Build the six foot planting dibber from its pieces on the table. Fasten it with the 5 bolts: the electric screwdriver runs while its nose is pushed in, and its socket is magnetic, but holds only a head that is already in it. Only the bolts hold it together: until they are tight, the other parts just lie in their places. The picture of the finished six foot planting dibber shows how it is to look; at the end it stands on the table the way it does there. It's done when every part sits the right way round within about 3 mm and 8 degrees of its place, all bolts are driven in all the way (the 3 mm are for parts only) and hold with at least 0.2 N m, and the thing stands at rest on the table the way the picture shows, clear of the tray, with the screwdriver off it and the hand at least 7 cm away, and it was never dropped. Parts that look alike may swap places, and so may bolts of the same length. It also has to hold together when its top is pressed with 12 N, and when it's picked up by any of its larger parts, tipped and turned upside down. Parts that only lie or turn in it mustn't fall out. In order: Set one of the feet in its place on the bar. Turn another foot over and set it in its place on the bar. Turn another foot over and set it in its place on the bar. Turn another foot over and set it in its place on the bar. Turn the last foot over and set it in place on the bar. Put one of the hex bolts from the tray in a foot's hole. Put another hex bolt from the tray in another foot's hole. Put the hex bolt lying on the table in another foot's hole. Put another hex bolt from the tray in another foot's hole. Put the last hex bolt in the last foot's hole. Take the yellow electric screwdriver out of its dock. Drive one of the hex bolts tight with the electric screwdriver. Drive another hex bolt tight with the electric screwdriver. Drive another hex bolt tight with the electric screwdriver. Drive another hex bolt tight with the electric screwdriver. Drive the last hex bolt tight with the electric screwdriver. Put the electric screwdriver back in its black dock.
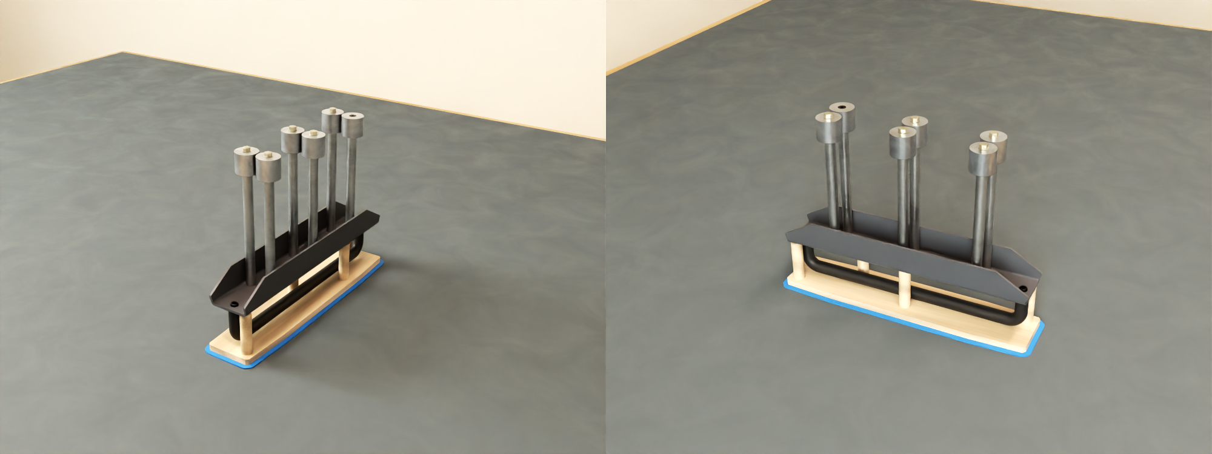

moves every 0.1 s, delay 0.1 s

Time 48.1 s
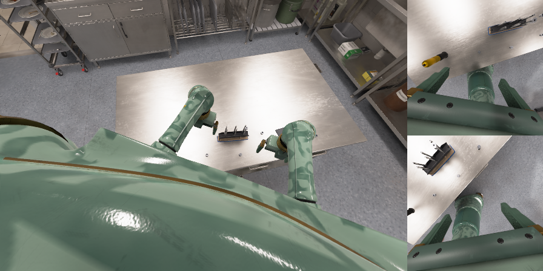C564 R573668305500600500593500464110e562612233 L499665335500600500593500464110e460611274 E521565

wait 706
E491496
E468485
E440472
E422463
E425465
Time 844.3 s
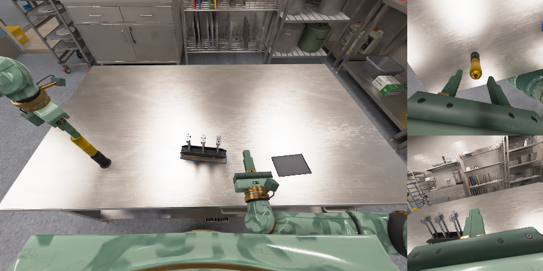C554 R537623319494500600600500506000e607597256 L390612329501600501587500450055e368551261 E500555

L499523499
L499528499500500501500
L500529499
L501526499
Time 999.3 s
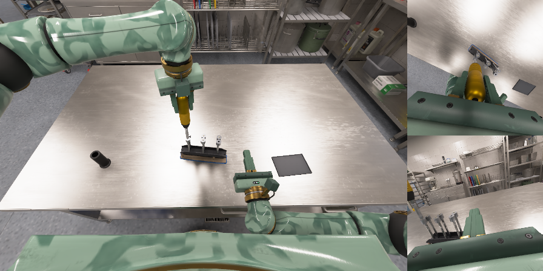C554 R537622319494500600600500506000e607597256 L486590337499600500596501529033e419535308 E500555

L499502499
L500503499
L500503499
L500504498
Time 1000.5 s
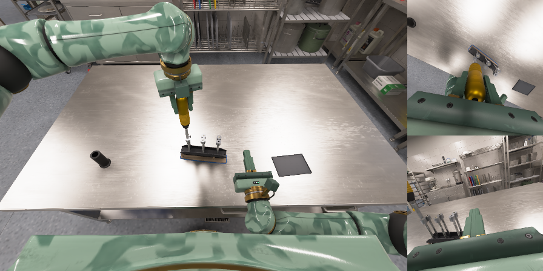C554 R537622319494500600600500506000e607597256 L486591337499600501596500529033e418536308 E500555

hold
hold
L500503499
hold
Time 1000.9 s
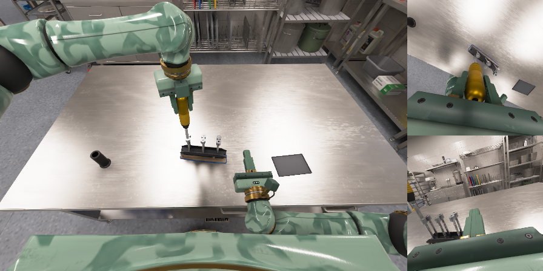C554 R537622319494500600600500506000e607597256 L486591337499600500596500529033e419536308 E500555

hold
L500504499
hold
hold
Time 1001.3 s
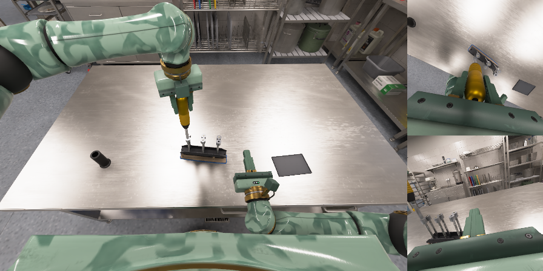C554 R537622319494500600600500506000e607597256 L486591337499600500596500529033e418536308 E500555

hold
hold
hold
hold
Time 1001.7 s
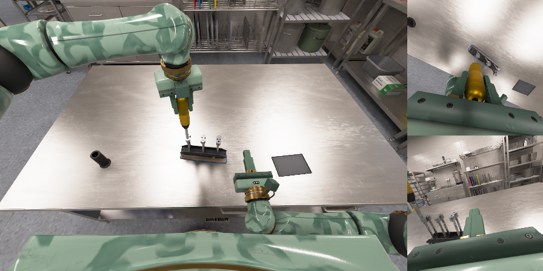C554 R537622319494500600600500506000e607597256 L486591337499600500596500529033e418536308 E500555

hold
hold
L500503499
hold
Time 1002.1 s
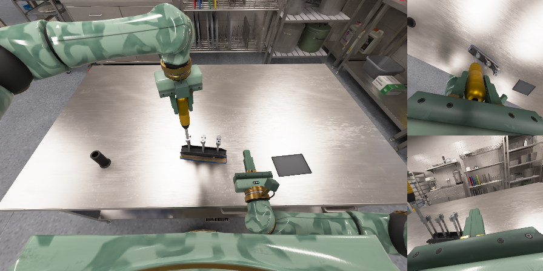C554 R537622319494500600600500506000e607597256 L486591337499600500596500529033e418536308 E500555

L500504499
hold
hold
hold
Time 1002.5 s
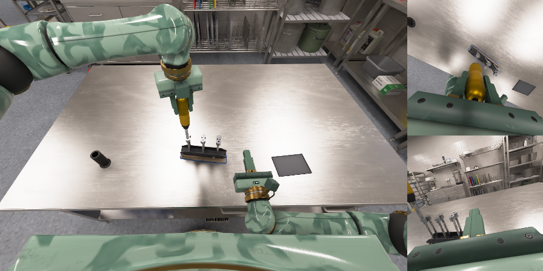C554 R537622319494500600600500506000e607597256 L486592337499600501596500529033e418537308 E500555

hold
L500504499
hold
hold
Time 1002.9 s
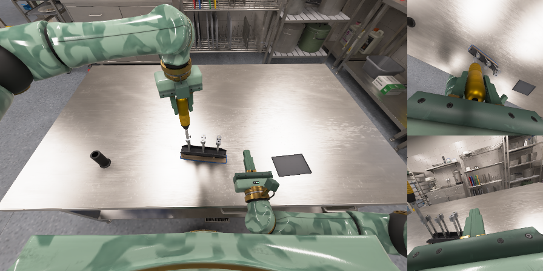C554 R537622319494500600600500506000e607597256 L486592337499600501596500529033e418537308 E500555

hold
hold
hold
hold
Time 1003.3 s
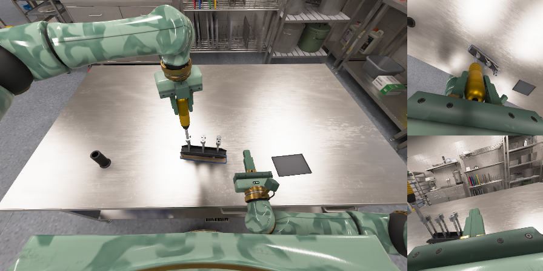C554 R537622319494500600600500506000e607597256 L486592337499600501596500529033e418537308 E500555

hold
hold
hold
hold
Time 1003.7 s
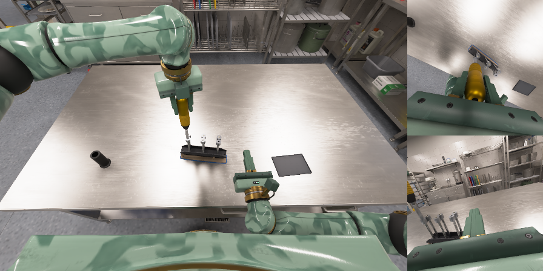C554 R537622319494500600600500506000e607597256 L486592337499600501596500529033e418537308 E500555

hold
hold
hold
hold
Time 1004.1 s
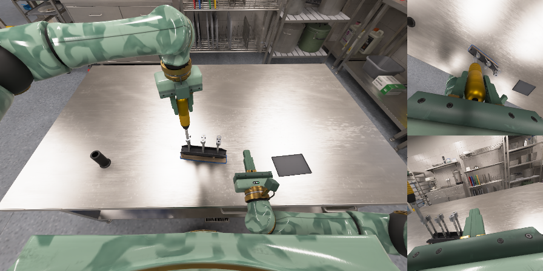C554 R537622319494500600600500506000e607597256 L486592337499600501596500529033e418537308 E500555

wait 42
L500501499
L499497499
L496492499
L491486498e493495497
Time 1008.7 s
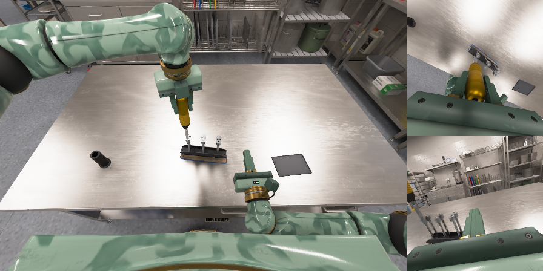C554 R537622319494500600600500506000e607597255 L485591337500600500596500529033e417536308 E500555

L482478498
L473477497
L462483496
L453489497
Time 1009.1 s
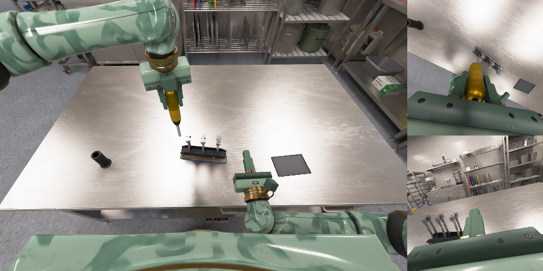C554 R537623320494500600600500506000e607598256 L475584336500600500596500529033e408533304 E500555

L446496496
L444500495
L444503494e461509473
L445504494
